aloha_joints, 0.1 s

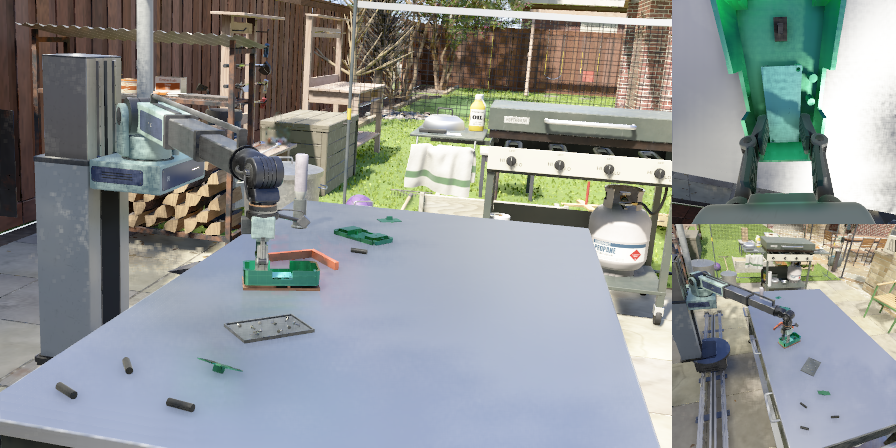R joints 48 88 206 210 0 -89 111, 636 -645 30, 0 1 -100, 36 -93 0, 38. Torso joints 555. Base. Camera 1167 -2313 555, -21 95 -23, 97 23 5
[0.833, 1.540, 0.206, 0.210, -0.001, -1.556, 1.935, 0.39, 0.555, 0.000, 0.000, 0.000]

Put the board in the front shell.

[0.833, 1.541, 0.206, 0.210, 0.000, -1.558, 1.935, 0.29, 0.555, 0.000, 0.000, 0.000]
